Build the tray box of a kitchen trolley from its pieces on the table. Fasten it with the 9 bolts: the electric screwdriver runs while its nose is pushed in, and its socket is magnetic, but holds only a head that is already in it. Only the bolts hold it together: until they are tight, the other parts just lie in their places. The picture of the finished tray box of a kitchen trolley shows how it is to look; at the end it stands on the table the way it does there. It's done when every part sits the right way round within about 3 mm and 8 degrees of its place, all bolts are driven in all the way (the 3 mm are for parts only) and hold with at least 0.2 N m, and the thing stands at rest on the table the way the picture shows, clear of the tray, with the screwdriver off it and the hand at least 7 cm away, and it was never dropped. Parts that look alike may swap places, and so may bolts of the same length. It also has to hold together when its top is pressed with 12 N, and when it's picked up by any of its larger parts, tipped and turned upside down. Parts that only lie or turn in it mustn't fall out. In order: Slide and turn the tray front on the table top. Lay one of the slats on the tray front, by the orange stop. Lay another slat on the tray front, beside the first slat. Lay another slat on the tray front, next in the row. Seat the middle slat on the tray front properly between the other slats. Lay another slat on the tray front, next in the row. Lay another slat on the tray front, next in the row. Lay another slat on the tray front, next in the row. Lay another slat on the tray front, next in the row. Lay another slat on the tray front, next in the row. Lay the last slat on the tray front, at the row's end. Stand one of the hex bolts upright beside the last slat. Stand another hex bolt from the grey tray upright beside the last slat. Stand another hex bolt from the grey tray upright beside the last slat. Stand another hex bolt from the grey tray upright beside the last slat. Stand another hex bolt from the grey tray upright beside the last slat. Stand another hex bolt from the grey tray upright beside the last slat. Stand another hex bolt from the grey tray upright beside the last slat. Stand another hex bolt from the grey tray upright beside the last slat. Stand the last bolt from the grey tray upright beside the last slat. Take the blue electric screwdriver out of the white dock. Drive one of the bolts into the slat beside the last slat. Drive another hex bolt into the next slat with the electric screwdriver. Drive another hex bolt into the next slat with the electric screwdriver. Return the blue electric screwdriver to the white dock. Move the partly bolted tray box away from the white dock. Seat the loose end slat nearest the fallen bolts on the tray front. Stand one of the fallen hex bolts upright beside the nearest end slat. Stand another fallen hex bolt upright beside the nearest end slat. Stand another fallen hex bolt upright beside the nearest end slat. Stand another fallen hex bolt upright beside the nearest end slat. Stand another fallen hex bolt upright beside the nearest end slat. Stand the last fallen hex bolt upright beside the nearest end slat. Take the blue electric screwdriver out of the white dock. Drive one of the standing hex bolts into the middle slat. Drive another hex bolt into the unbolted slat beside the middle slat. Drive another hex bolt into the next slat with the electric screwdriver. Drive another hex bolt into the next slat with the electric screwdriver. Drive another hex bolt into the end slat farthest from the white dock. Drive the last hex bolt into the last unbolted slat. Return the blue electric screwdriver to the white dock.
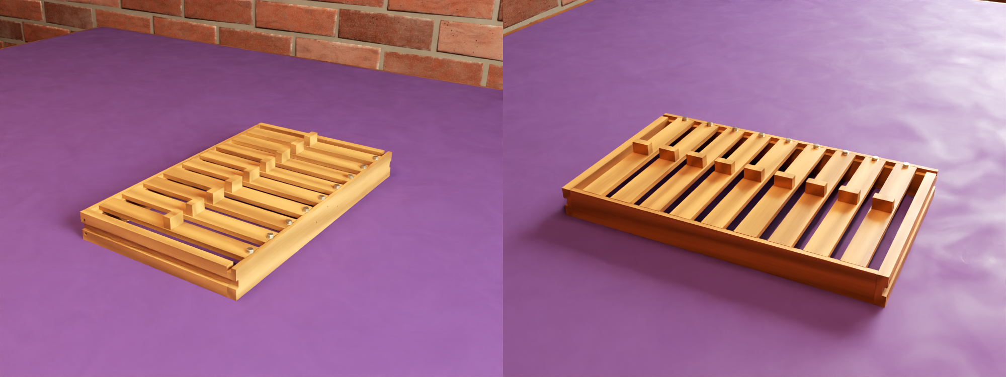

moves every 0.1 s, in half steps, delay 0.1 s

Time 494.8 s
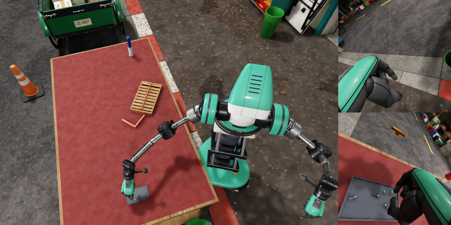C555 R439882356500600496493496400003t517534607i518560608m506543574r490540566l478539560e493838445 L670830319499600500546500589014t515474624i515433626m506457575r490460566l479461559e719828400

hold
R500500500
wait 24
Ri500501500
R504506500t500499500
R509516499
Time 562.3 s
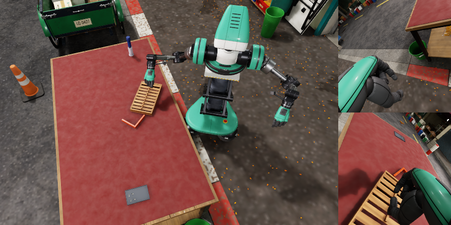C555 R465858556500599487486487402002t518534606i518559608m506543574r490540566l479539559e514858637 L665830452499600500545500589014t515474624i515433626m506457575r490460566l479461559e714828533

R538462414504494500500
R537462412504494500500
R537462412503492501500
R537462412503492501500
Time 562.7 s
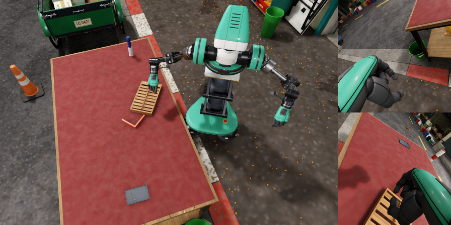C555 R473850537501600491491491401002t518534606i518559608m506543574r490540566l479539559e500851629 L665830452499600500545500589014t515474624i515433626m506457575r490460566l479461559e714828533

R538462414503494501500
R539462411503494501500
R538462409502492499500
R536462410502492499500
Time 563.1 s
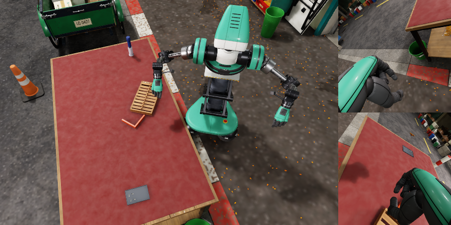C555 R481842518500600495497495400002t518534606i518559608m506543574r490540566l479539559e486837617 L665830452499600500545500589014t515474624i515433626m506457575r490460566l479461559e714828533

R536462415503492501500
R532462419503494501500
R530466427500496500500e502332451
R529472435500496500500
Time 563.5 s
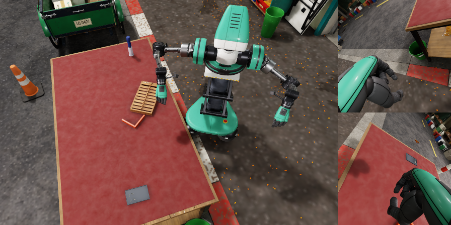C555 R489833498499600499503499400002t518534606i518559608m506543574r490540566l479539559e478794604 L665830452499600500545500589014t515474624i515433626m506457575r490460566l479461559e714828533

R524480449
R513484467499496498500
R505492485
R501496495
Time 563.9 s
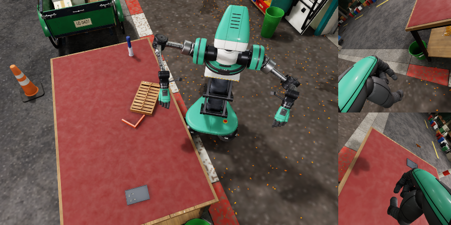C555 R494830489500600501505501400002t518534606i518559608m506543574r490540566l479539559e481783596 L665830452499600500545500589014t515474624i515433626m506457575r490460566l479461559e714828533

hold
hold
hold
hold
hold
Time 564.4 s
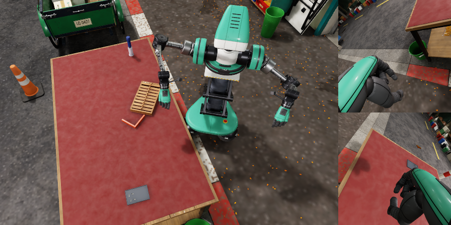C555 R494830488500600500506500400002t518534606i518559608m506543574r490540566l479539559e481783596 L665830452499600500545500589014t515474624i515433626m506457575r490460566l479461559e714828533

hold
B501501495
B504502487
B507504477
B510505467
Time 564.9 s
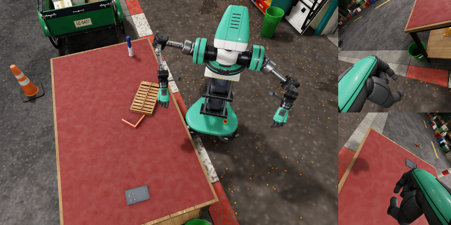C555 R492829490500600500503500400002t518534606i518559608m506543574r490540566l479539559e481783598 L662830450499600500548501588014t515474624i515433626m506457575r490460566l479461559e713828531

B513507457
B515508448
B517509440
B519510434
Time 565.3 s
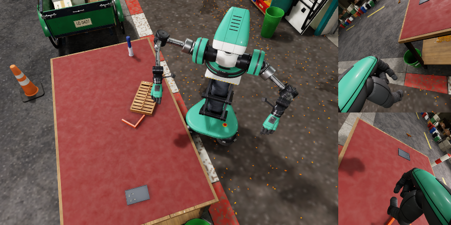C555 R479830501500600500489500401002t518534606i518559608m506543574r490540566l479539559e483783608 L642830437499600500560500580014t515474624i515433626m506457575r490460566l479461559e705828512

B521511428
B523511424
B524511421
B524512420
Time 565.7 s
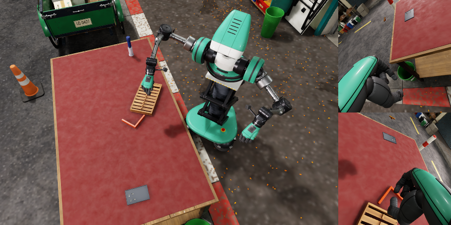C555 R462829521500600500468500405002t518534606i518559608m506543574r490540566l479539559e489783624 L607830423499600500576500565014t515474624i515433626m506457575r490460566l479461559e685828484

B524512419
B523511421
B522511424
B521511428
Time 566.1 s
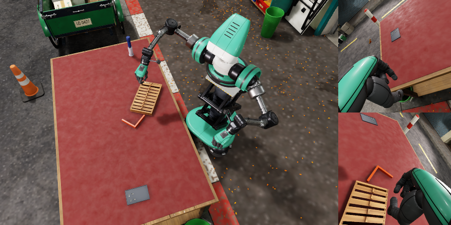C555 R449830547500600500446500416002t518534606i518559608m506543574r490540566l479539559e500783641 L566830417500600501589500545014t515474624i515433626m506457575r490460566l479461559e657828457

B520510433
B518509440
B515508447
B513507456
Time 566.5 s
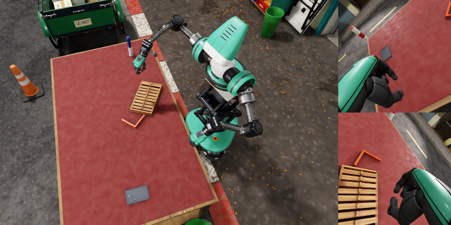C555 R443830570500600500431500428002t518534606i518559608m506543574r490540566l479539559e512783652 L533830420500600501596500527014t515474624i515433626m506457575r490460566l479461559e629828441

B510506466
B507504476
B504502486
B502501493
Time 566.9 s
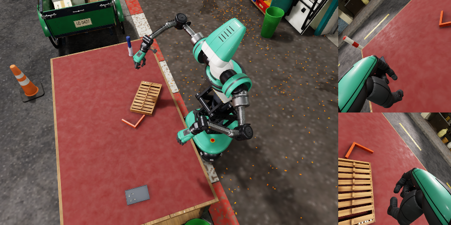C555 R442830581500600500424500435002t518534606i518559608m506543574r490540566l479539559e519783657 L518830423500600501598500518014t515474624i515433626m506457575r490460566l479461559e613828434

B500502492
B500506483
B501509473
B502512463
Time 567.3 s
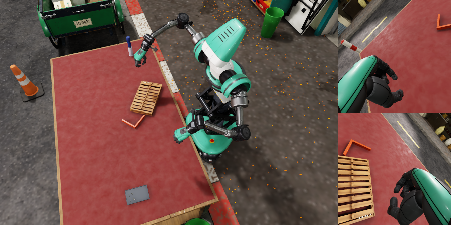C555 R444830586500600500422500438002t518534606i518559608m506543574r490540566l479539559e523783659 L513830426500600500599500514014t515474624i515433626m506457575r490460566l479461559e608828433

B503515454
B503518445
B503520438
R502498499 B504522432
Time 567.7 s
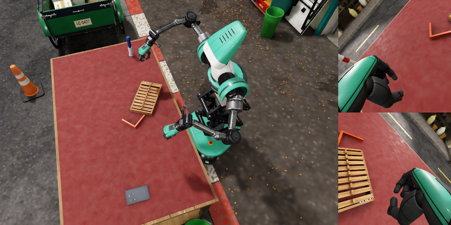C555 R451830602500600500413500450002t518534606i518559608m506543574r490540566l479539559e538783662 L495830433500600501600500499014t515474624i515433626m506457575r490460566l479461559e592828427

B505524427
B505525422
B505525420
B505526420
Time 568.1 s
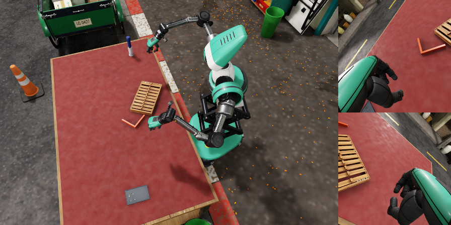C555 R466830624500600500404500471002t518534606i518559608m506543574r490540566l479539559e564783663 L471830450500600501597500477014t515474624i515433626m506457575r490460566l479461559e566828422

B505526420
B505525422
B505524425
B504523430
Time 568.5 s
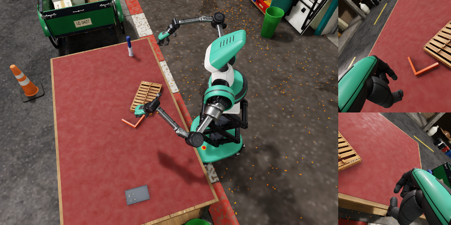C555 R487829643500600500400500494002t518534606i518559608m506543574r490540566l479539559e592783658 L451830472500600501589500455014t515474624i515433626m506457575r490460566l479461559e536828424

B504520436
B503518443
B502516450
B502513459
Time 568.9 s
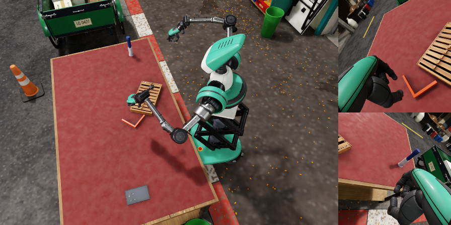C555 R506830655500600500401500513002t518534606i518559608m506543574r490540566l479539559e613783650 L439830494500600501579500439014t515474624i515433626m506457575r490460566l479461559e512828430

B502510470
B501507480
B500503490
hold
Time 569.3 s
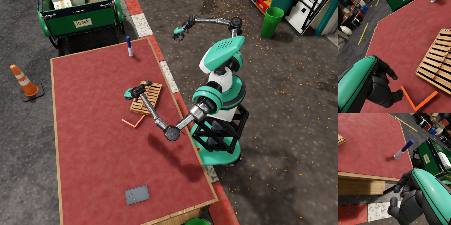C555 R515830659500600500402500521002t518534606i518559608m506543574r490540566l479539559e623783644 L435830503500600501574500433014t515474624i515433626m506457575r490460566l479461559e501828435

hold
hold
hold
hold
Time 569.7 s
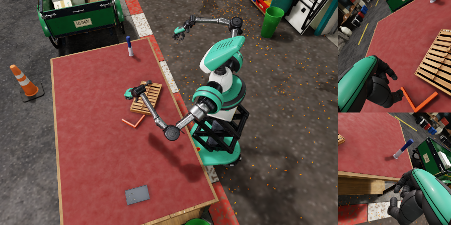C555 R516830659500600500402500521002t518534606i518559608m506543574r490540566l479539559e624783643 L436830504500600501574500433014t515474624i515433626m506457575r490460566l479461559e501828435

hold
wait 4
Li500499500
Lt499505501i499493501
Lt499517503i499480502
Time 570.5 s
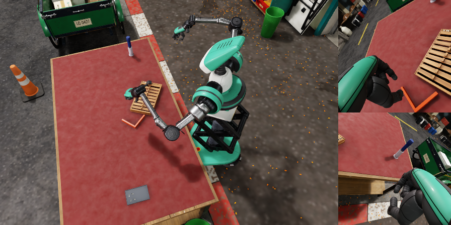C555 R516830659500600500402500521002t518534606i518559608m506543574r490540566l479539559e623783643 L436830503500600501574500433015t515474624i515432626m506457575r490460566l479461559e501828435

Lt500529501i500470500
Lt501531498i501471497
Lt501521496
hold
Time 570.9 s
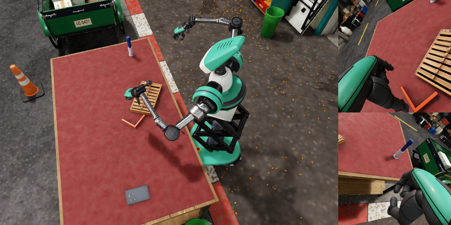C555 R516830659500600500402500521002t518534606i518559608m506543574r490540566l479539559e623783643 L436830503500600501574500433063t515506625i515399625m506457575r490460566l479461559e501828435

hold
hold
hold
L501502495500498500500t500489502i500505501
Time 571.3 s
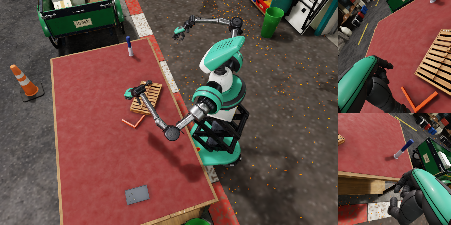C555 R516830659500600500402500521002t518534606i518559608m506543574r490540566l479539559e623783643 L436830503500600501574500433070t515512623i515397625m506457575r490460566l479461559e501828435

L501504486500496500500t500485502i500511501
L503510468500490500500t500484496i500511500
L503514450500482500500t500488491i500507498
L505522433500476500500t500489484i499508490
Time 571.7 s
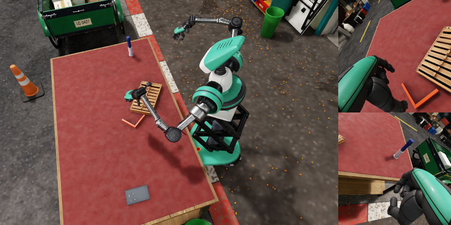C555 R516830659500600500402500521002t518534606i518559608m506543574r490540566l479539559e623783643 L436832499500600501578500437046t515495622i515410626m506457575r490460566l479461559e503827432

L505524421501474502500t500490486i500511482e557484442
L505526416500472500500t501488491i501510484e552520463
L506530411500470500500t501489497i502509492
L507534404500468500500t501489499i501510498
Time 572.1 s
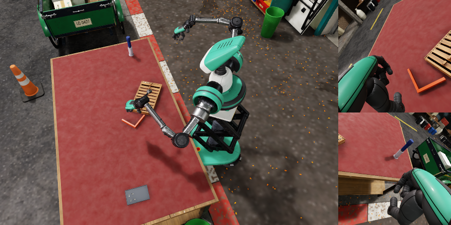C555 R516829659500600500402500521002t518534606i518559608m506543574r490540566l479539559e623783643 L437837482499600502589501454025t516480607i516423608m506457575r490460566l479461559e514826421

L506532399497466499500t501492500i501512500
L506532399497466499500i502512500
L506532402497466499500t501497500i501505500
L506534402499466498500t500496500i500505500
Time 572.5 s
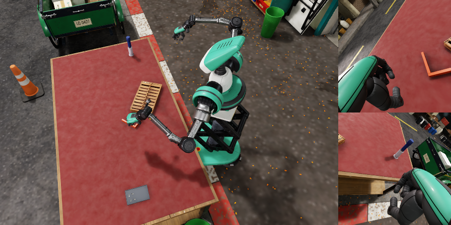C555 R516830659500600500402500521002t518534606i518559608m506543574r490540566l479539559e623783643 L438844460498600502597502477009t518471607i518437608m506457574r490460566l479461559e525839420

L506536402499466498500t500501500i500501500
L507536404497468499500t500502499i501505499m500500498r500500499l500500499
L507534404497468499500t500498497i501507497m500500497r500500497l500500498
L508534405500466500500t500494497i501508496m500500497l501500497
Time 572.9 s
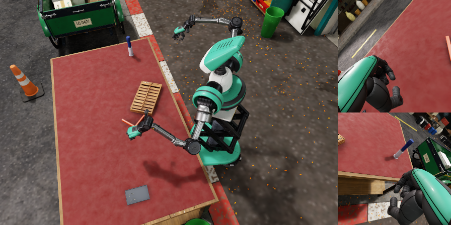C555 R516830659500600500402500521002t518534606i518559608m506543574r490540566l479539559e623783643 L440851439498600501600502502006t518470606i519441607m507457573r490460566l479461559e533847421

L508534405500466500500i501505498m500500497r500500497
L507536404497466499500t500496499m500500497r500500497l501499497
L506536402497466499500t500501503i499494504m500500502r500500502l500500502
L507536404500466500500m500500502r500500502
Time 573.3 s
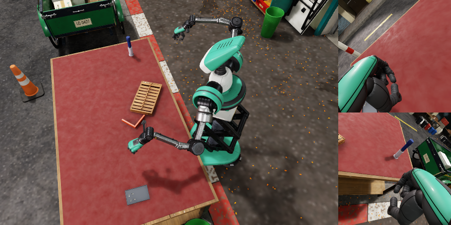C555 R516830659500600500402500521002t518534606i518559608m506543574r490540566l479539559e623783643 L441858418498600500596502527000t518464604i520447605m507457569r490460562l480461555e539851422

L508534405500468500500t500502502m500500502l500500502
L508534405498468501500m500500502r500500502l500500502
L507534404498466501500
L507534404497466499500m500500502
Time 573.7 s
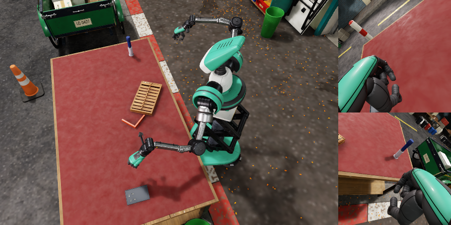C555 R516830659500600500402500521002t518534606i518559608m506543574r490540566l479539559e623783643 L443866395498600500585502552002t518466606i518441608m507457573r490460565l479461559e541853423

L505534405498466501500
L505534405500466500500e489488493
L505534405500466500500
L505534405497466499500
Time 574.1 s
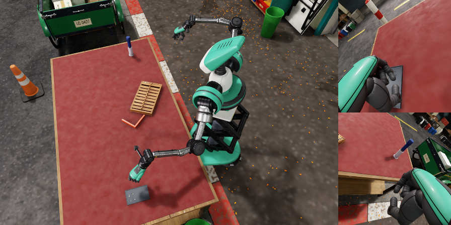C555 R516830659500600500402500521002t518534606i518559608m506543574r490540566l479539559e623783643 L444872377498600499572502569002t518466606i518441608m507457574r490460566l479461559e540851422

L504534407498468501500
L505534409498468501500
L506530418498472501500
L504524435497476499500
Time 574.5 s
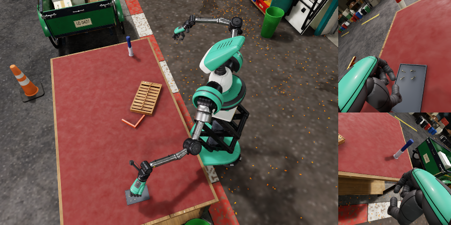C555 R516829659500600500402500521002t518534606i518559608m506543574r490540566l479539559e623783643 L446879356498600498554502584002t518466606i518441608m507457574r490460566l479461559e534846420

L503518457497484499500
L501512474498490501500
L500506488
hold
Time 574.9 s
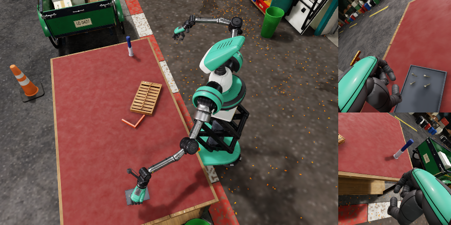C555 R516830659500600500402500521002t518534606i518559608m506543574r490540566l479539559e623783643 L446882348498600498544503590002t518466606i518441608m507457574r490460566l479461559e529841419

hold
hold
hold
hold
hold
hold
hold
hold
L500500500
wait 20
L497506502
L489516504
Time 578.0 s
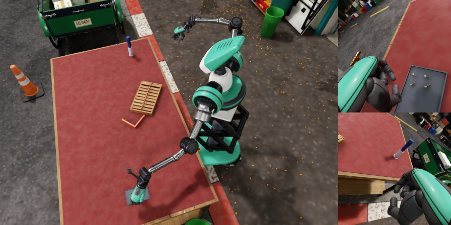C555 R516830659500600500402500521002t518534606i518559608m506543574r490540566l479539559e623783643 L446882348498600497544503590002t518466606i518441608m507457574r490460566l479461559e528841419

L482532508
L475544512502502499500
L479544512
L486534508
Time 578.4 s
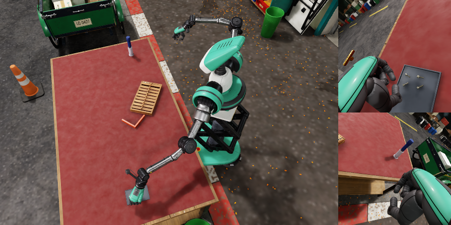C555 R516830659500600500402500521002t518534606i518559608m506543574r490540566l479539559e623783643 L442889349499600498545503589002t518466606i518441608m507457574r490460566l479461559e525841421

L493524504
L498514501
hold
hold
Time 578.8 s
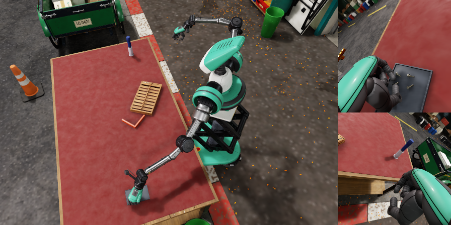C555 R516830659500600500402500521002t518534606i518559608m506543574r490540566l479539559e623783643 L440895350499600498545502589002t518466606i518441608m507457574r490460566l479461559e522841423

L500500500
hold
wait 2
L500502500
L500504500
